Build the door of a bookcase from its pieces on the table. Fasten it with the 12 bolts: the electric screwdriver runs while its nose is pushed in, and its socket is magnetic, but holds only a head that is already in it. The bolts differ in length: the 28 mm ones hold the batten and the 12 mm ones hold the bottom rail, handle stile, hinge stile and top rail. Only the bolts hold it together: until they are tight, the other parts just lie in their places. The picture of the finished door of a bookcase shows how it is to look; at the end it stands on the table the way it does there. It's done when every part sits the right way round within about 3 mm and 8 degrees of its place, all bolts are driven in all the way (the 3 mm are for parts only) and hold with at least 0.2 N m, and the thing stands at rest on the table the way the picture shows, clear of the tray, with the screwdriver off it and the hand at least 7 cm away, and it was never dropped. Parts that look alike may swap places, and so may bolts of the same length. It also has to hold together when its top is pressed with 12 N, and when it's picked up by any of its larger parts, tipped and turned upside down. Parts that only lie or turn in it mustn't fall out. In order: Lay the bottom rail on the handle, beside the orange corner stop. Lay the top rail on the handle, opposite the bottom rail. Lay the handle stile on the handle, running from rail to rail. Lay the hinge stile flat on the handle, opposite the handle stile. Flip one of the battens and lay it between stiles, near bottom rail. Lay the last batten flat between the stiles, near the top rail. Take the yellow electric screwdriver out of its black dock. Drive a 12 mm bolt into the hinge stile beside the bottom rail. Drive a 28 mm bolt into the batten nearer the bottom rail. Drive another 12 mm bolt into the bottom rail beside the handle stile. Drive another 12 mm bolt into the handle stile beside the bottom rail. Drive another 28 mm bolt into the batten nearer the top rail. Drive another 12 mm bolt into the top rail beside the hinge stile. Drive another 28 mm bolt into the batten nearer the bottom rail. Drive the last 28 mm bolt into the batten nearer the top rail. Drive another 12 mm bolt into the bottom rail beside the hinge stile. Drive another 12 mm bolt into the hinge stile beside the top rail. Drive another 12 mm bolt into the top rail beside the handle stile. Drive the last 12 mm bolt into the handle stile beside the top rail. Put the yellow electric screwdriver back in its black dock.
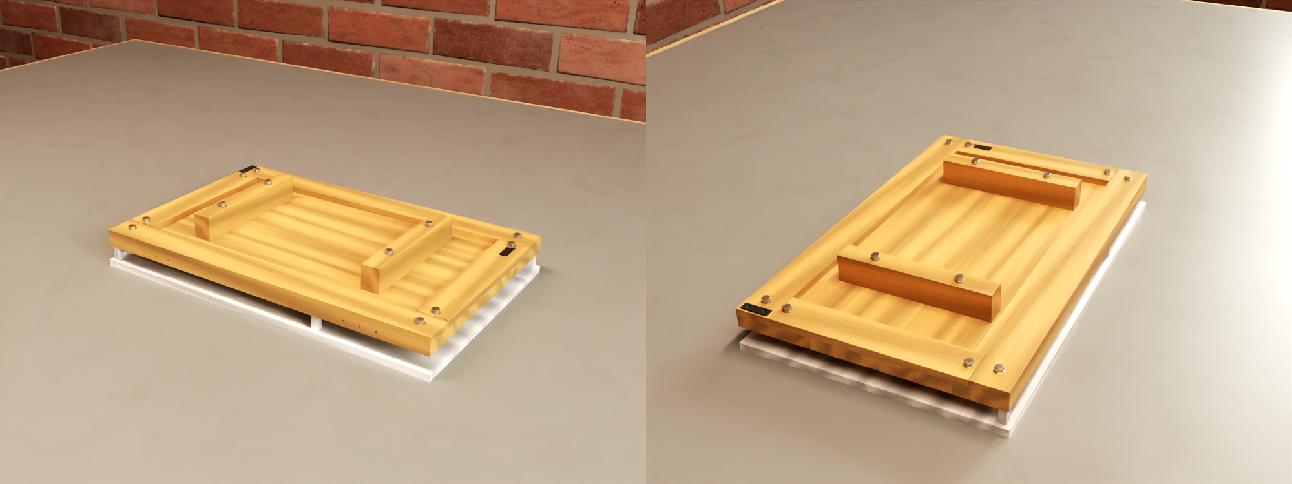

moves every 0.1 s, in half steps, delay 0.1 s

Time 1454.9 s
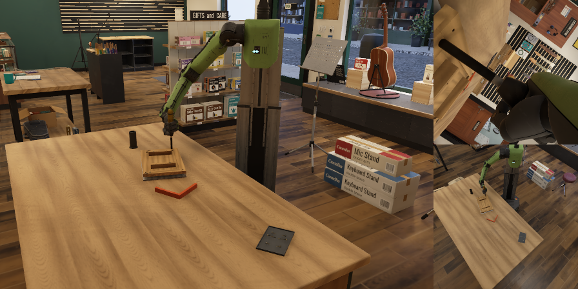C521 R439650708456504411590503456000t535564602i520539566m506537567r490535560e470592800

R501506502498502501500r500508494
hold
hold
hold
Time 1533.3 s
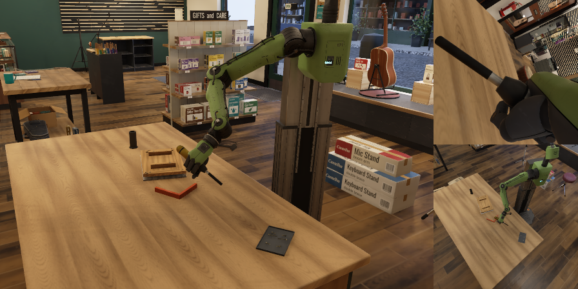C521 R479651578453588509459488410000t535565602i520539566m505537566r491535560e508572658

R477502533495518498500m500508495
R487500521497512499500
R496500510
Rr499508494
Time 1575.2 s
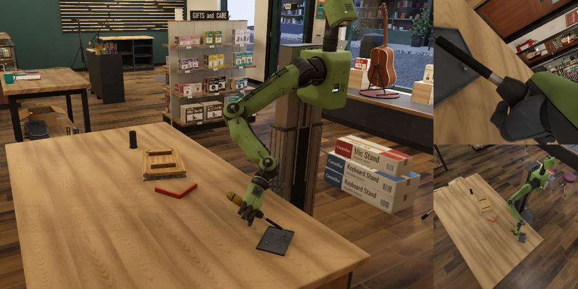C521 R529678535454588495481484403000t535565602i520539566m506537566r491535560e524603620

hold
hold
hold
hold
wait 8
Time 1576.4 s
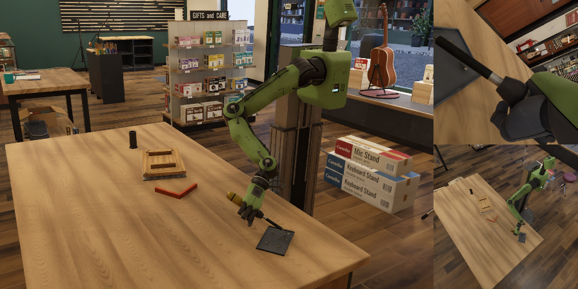C521 R529678535454588495481484403000t535565602i520539566m506537566r491535560e524603620

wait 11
Rm499508494
hold
hold
hold
Rm500508494
Rr499508494
hold
hold
Ri500508491
hold
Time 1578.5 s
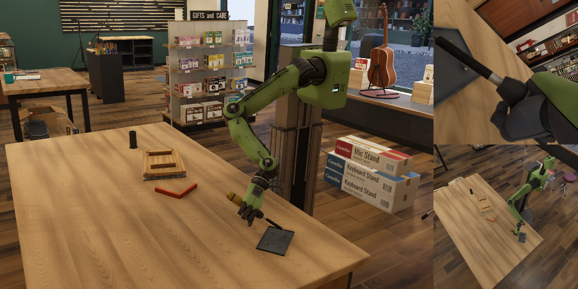C521 R529678535454588495481484403000t535565602i520539566m505537566r490535560e524603620

hold
hold
hold
Ri501508491
Rm501508494
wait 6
Rm499508494
hold
hold
hold
hold
Rm500508494
hold
hold
Ri501508491
hold
hold
hold
hold
R503492497499496503500r500508494
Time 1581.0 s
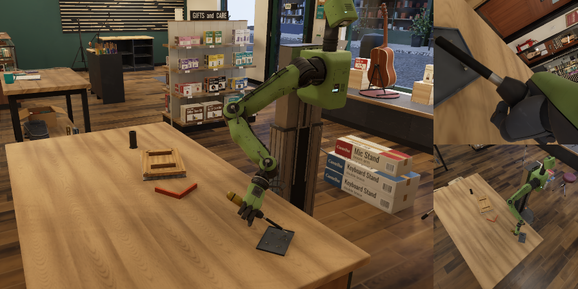C521 R529678535454588495481484403000t535565602i520539566m505537566r490535560e524603620

R507482484500490506500
R509470470500484511500
R512458461502478516500
R513452453501474519500
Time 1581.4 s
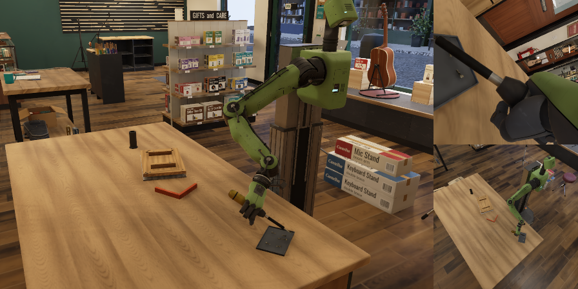C521 R529674531449586491490484402000t535565602i520539566m505537566r491535560e524602618

R514450451501470519500
R513452452501470519500
R513454452499468520500m501508494
R513460453499468518500
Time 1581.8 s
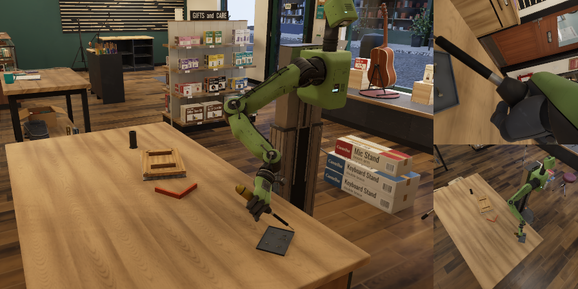C521 R532664520440578481513486402000t535565602i520539566m505537566r491535560e524599614

R514462455499468518500
R515466457498468516500i501508492
R513468458498466516500
R513470458495466515500m499508494
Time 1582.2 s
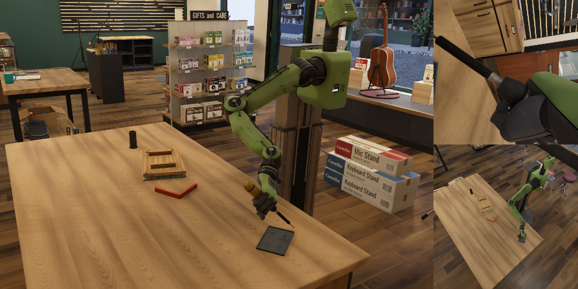C521 R534656510437570466537489408000t535565602i520539566m506537566r491535560e525596611

R514470460495466513500r499507493
R517472463495466513500
R516474465493466514500
R514474466492466512500
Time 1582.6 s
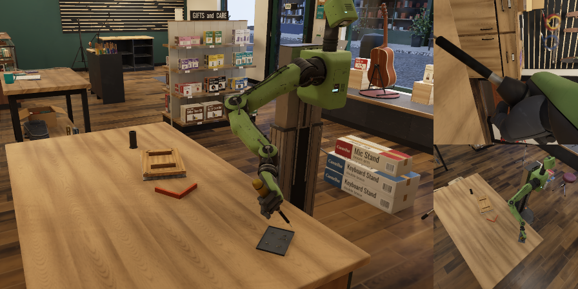C521 R537650501440562449560491420000t535565602i520539566m505537566r491535560e525595608

R513472469492466512500
R513474473489466511500
R514474475489466511500i501508491r499508494
R512474478487466512500
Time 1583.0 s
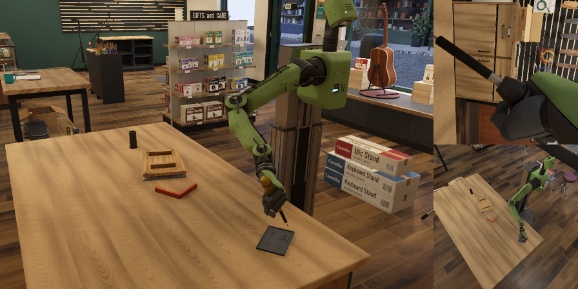C521 R540645494450553431578493438000t535565602i520539566m505537566r491535560e525594607

R512474482487466510500
R511476485487468510500
R511474489484468509500
R510474492484468509500
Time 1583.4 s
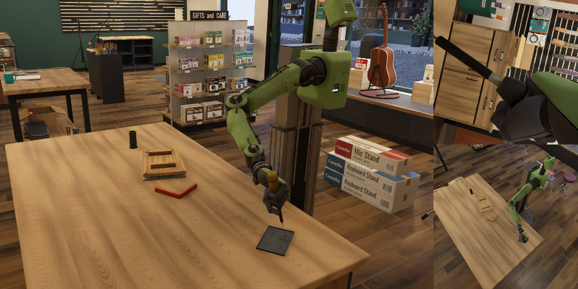C521 R542639489464542416591495459000t535565602i520539566m505537566r490535560e526593606

R507474497484468509500
R506474500481470508500
R505474502481470506500
R505474507479470507500
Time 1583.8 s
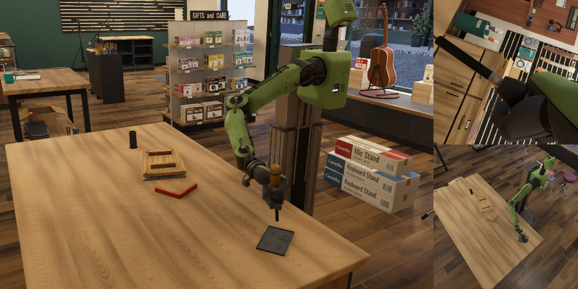C521 R545634488483528406598496481000t535565602i520539566m505537566r490535560e526594605

R503474512479472507500
R502474516479474507500m500508495
R501476519478476505500
R501480517482480503500
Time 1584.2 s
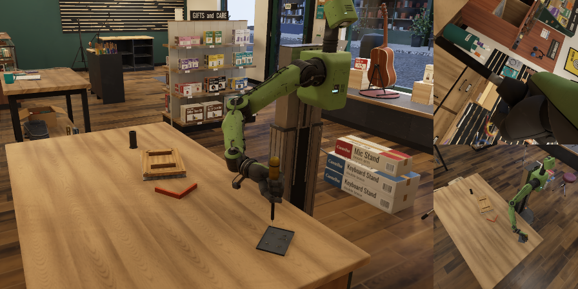C521 R546628490501512401600500501000t535565602i520539566m505537566r490535560e527595604

R500484515486486502500
R500488511490492502500
R500494506496496502500
Rm500508494
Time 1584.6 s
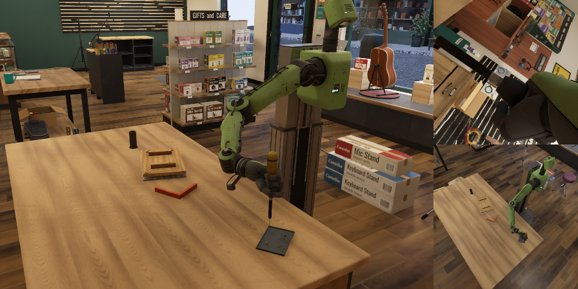C521 R546625492510502401599502510000t535565602i520539566m505537567r490535560e528596604

hold
hold
hold
B500500499
R494498500503500501500 B500500493
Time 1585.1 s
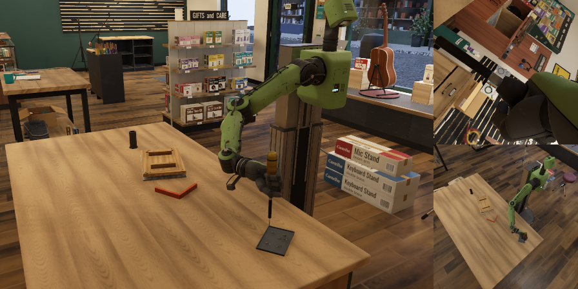C521 R546626492510502401599502510000t535565602i520539566m505537566r490535560e528596604

R479500502 B500500484
R457504507502504499500 B500500473
R443502513 B500500464
R439504519502504499500 B500500455
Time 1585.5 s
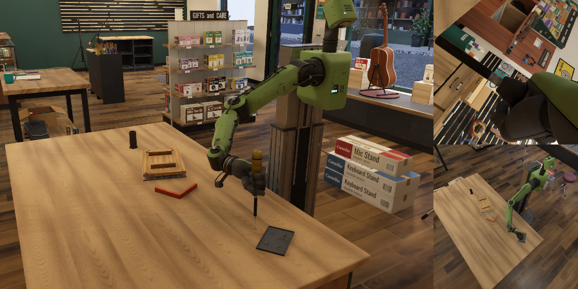C521 R530626498504503400600502504000t535565602i520539566m505537566r490535560e525596607

R440502522500506500500 B500500447
R444502523500506500500i500508492 B500500439
R450502525500506500500 B500500433
R455502527500506500500 B500500427
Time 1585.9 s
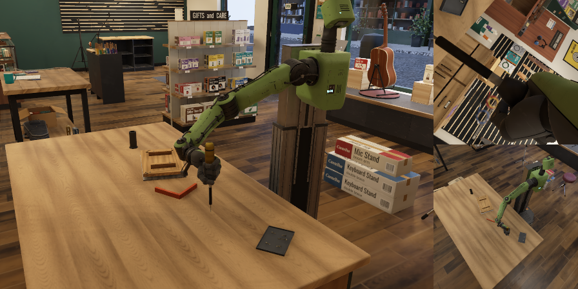C521 R490627521484503401599502484000t535565602i520539566m505537566r490535560e515596622

R464500528 B500500423
R472500527502504499500 B500500419
R477500522502504499500 B500500416
R484498519500504500500r500508495 B500500415
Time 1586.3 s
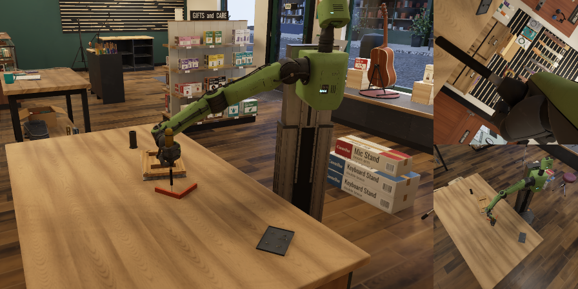C521 R451628562460503408592501460000t535565602i520539566m505537566r490535560e505596647

R492498512 B500500415
R498498505 B500500416
R502498499 B500500418
R506498493i501508491r499508494 B500500421
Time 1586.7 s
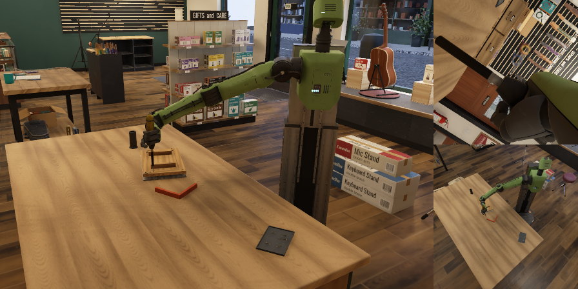C521 R426628610438502422578501438000t535565602i520539566m505538566r491535560e500596677

R508498484502500499500 B500500426
R511496474502498499500 B500500432
R512494467502498499500 B500500438
R514496460502496499500 B500500445
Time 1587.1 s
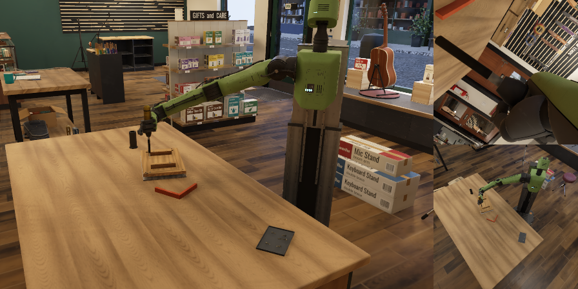C521 R416628649424502435565501424000t535565602i520539566m505538566r491535560e502596704

R515496453502496499500 B500500454
R517496446502494499500 B500500463
R517490441502494499500 B500500472
R521492440 B500500482
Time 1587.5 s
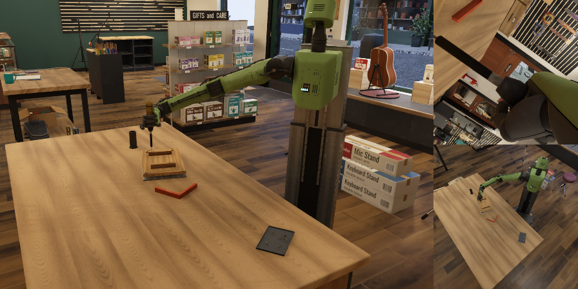C521 R416627665418503443557502418000t535565602i520539566m505538566r491535560e506596721

R520492438502496499500 B500500491
R522492439502494499500
R519494451
R513492469499496498500
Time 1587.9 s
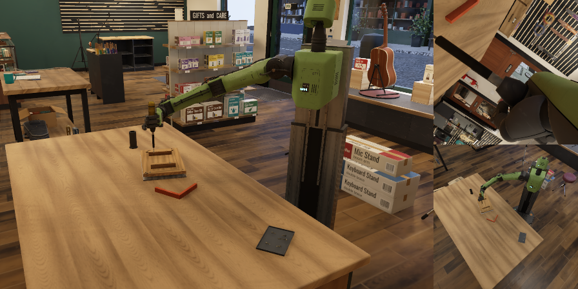C521 R419626658418503442558503418000t535565602i520539566m505538566r491535560e508596726

R510496483
R506496493
hold
hold
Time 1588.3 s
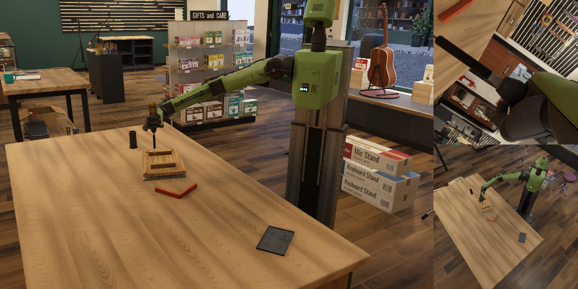C521 R421626654419503441559502419000t535565602i520539566m505538566r491535560e508596726

hold
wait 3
R502502499
R501518497500506500500
R501538493500512500500
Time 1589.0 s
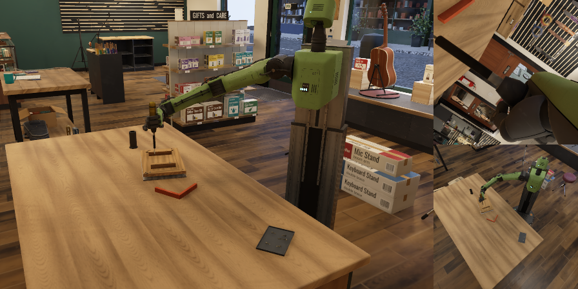C521 R421626654419503441559502419000t535565602i520539566m505538566r491535560e508596725

R503546490500514500500
R503540492500512500500r499507494
R503524497
hold
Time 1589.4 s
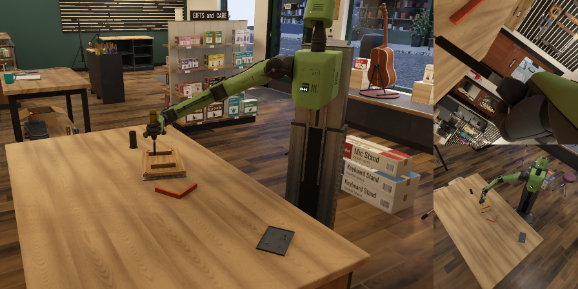C521 R421634653414502448552502414000t535565602i520539566m505538566r490535560e511603724

hold
R502496499501500497500
hold
R500498500i501508492
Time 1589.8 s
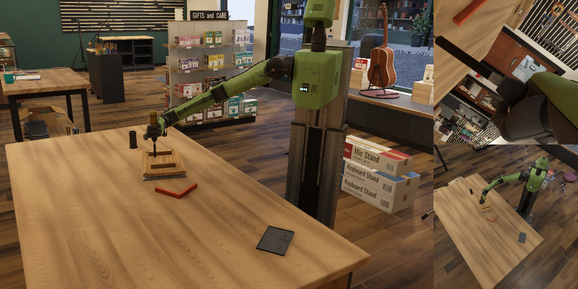C521 R421635653414502449551502414000t535565602i520539566m505538566r490535560e511604724

hold
hold
R502498499
hold
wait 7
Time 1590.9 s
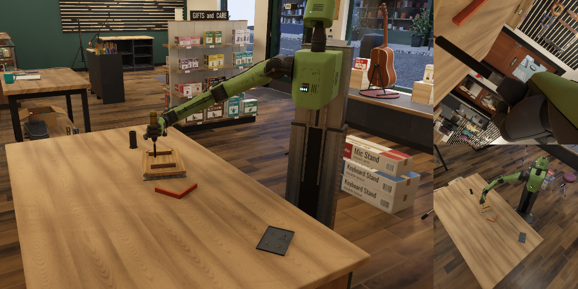C521 R421636653414502449551502414000t535565602i520539566m506538566r490535560e511604724

hold
hold
hold
Rr500508494
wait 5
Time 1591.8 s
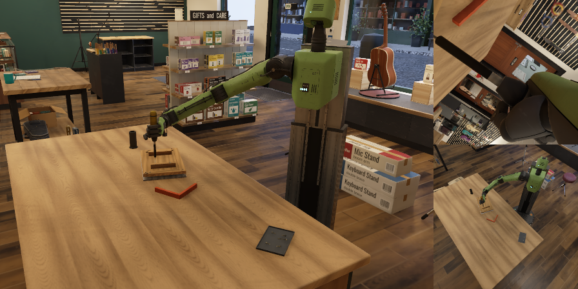C521 R421636653414502449551502414000t535565602i520539566m506538566r491535560e511604724

hold
Rr499508494
hold
hold
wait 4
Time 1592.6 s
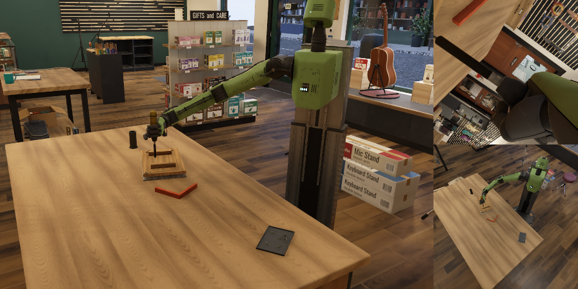C521 R421636653414502449551502414000t535565602i520539566m506538566r491535560e511604724

hold
hold
hold
Rm499509495
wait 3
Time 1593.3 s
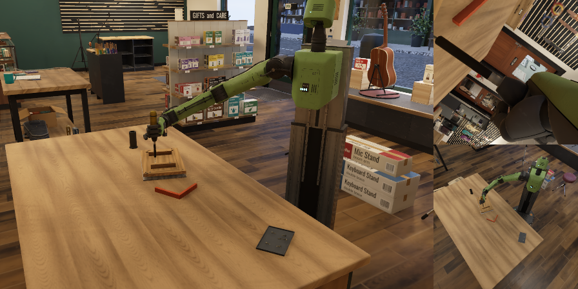C521 R421636653414502449551502414000t535565602i520539566m505538566r491535560e511604724

Rm500508495r499508494
hold
hold
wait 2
Rm500508495
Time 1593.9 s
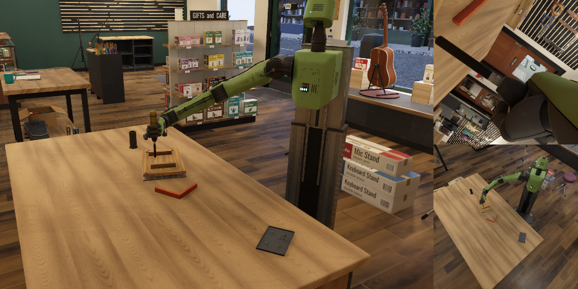C521 R421636653414502449551502414000t535565602i520539566m505538566r490535560e511604724

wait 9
Rm501508494
hold
hold
hold
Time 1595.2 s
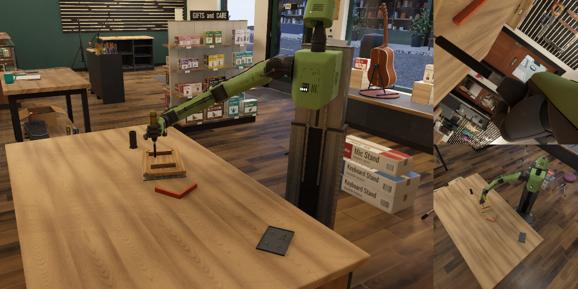C521 R421636653414502449551502414000t535565602i520539566m506538566r490535560e511604724

hold
Rm499508495
hold
hold
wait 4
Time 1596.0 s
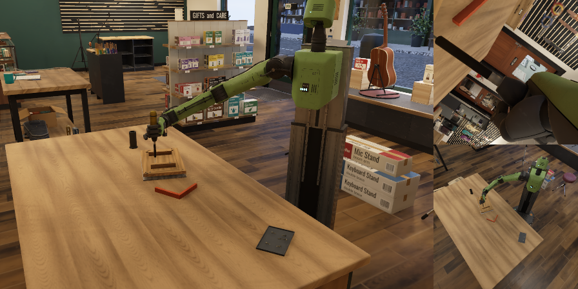C521 R421636653414502449551502414000t535565602i520539566m505538566r490535560e511604724

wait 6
Ri500508491m500508494
hold
hold
hold
hold
Ri501508492
hold
hold
Rm500508495
hold
hold
hold
hold
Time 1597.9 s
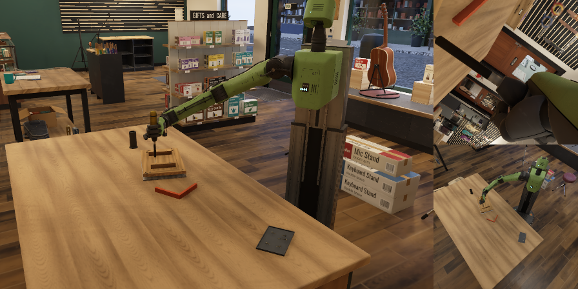C521 R421636653414502449551502414000t535565602i520539566m505538566r490535560e511604724

hold
hold
hold
hold
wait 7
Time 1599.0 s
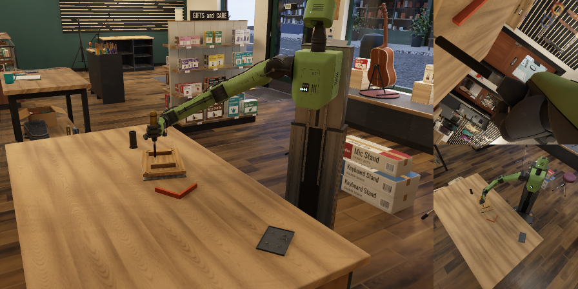C521 R421636653414502449551502414000t535565602i520539566m505538566r490535560e511604724

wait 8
Rr500508494
hold
Ri501508492
hold
hold
hold
hold
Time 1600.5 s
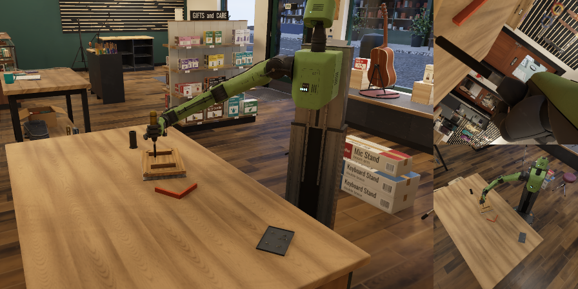C521 R421636653414502449551502414000t535565602i520539566m506538566r491535560e511604724

hold
hold
Rr499508494
hold
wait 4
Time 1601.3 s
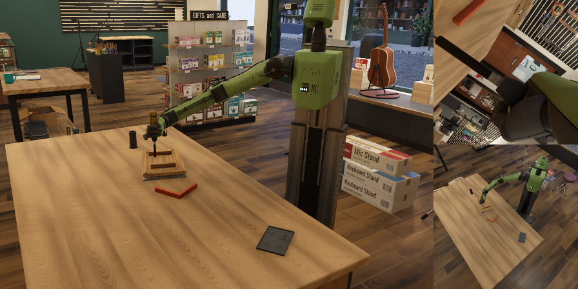C521 R421636653414502449551502414000t535565602i520539566m506538566r491535560e511604724

hold
hold
hold
hold
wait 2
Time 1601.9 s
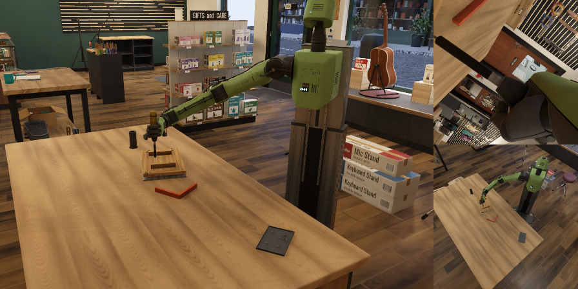C521 R421636653414502449551502414000t535565602i520539566m506538566r491535560e511604724

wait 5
Rr499508494
hold
hold
hold
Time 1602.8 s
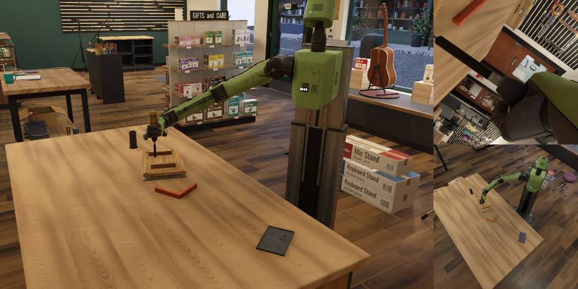C521 R421636653414502449551502414000t535565602i520539566m506538566r490535560e511604724

Ri501508491
hold
hold
hold
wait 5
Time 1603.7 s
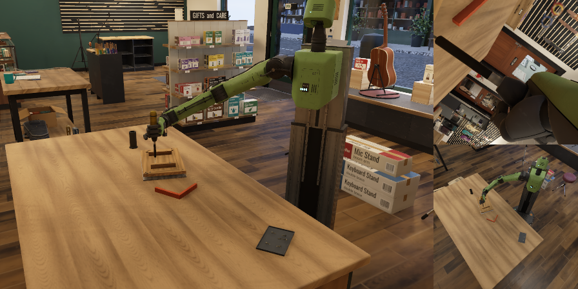C521 R421636653414502449551502414000t535565602i520539566m506538566r490535560e511604724

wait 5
Ri500508492
hold
hold
hold
